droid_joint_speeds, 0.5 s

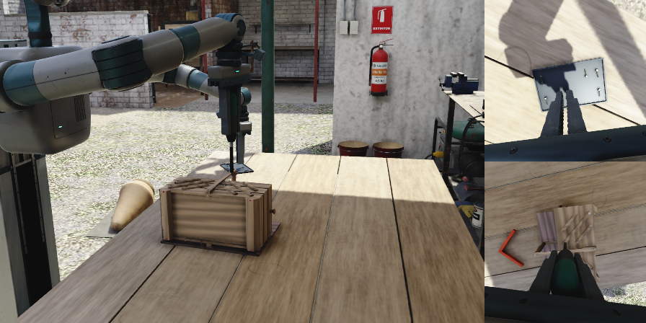R joints 100 19 -83 87 -81 101 -90, 630 -46 1067, 0 0 -100, -34 -94 0, 32. L joints 77 80 -94 94 -93 73 48, 494 606 798, -2 -1 -100, -55 84 0, 7. Torso joints 671. Base. Camera 962 -1292 1329, -23 94 -26, 97 23 -2

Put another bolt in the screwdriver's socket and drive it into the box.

[0.00, 0.00, 0.00, 0.00, 0.00, 0.00, 0.00, 0.82, -0.01, 0.00, 0.00, 0.01, -0.01, -0.01, 0.01, 0.93, 0.000, 0.000, 0.000, 0.000]
